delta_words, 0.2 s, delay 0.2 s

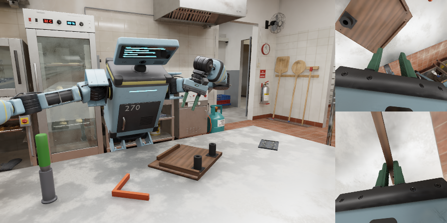R -670 349 662, 3 100 1, -98 3 -19, 12. L 96 165 990, -33 94 -3, -94 -33 -2, 41. Base. Camera 421, 0 19 98, 100 1 0

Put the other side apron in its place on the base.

R right 55 up 73 away 16 tipaway 3 ccw 2 tipright 12 close 12 L left 28 up 33 near 61 tipnear 3 ccw 10 tipleft 23 B500500500
